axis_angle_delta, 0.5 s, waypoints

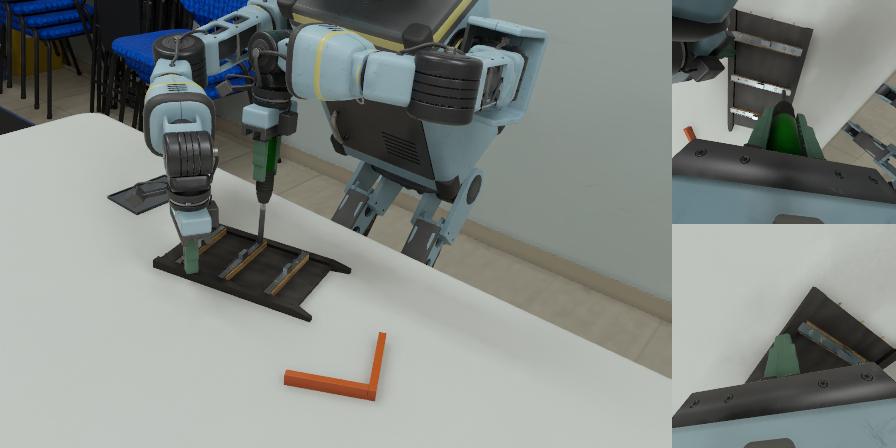R 592 9 789, -1 0 -100, -49 -87 0, 0. L 433 24 920, 11 3 -99, -96 -25 -12, 31. Base. Camera 1242 784 1461, -70 -51 -50, -63 77 8

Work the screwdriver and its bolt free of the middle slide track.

right position: 0.1 -0.1 -1.4; rotation: 0.17 0.84 0.51 0.2; gripper: 0.0
left position: -0.6 -0.4 0.0; rotation: 0.21 -0.98 -0.05 3.7; gripper: 0.0
base: 0.0 0.0 0.0
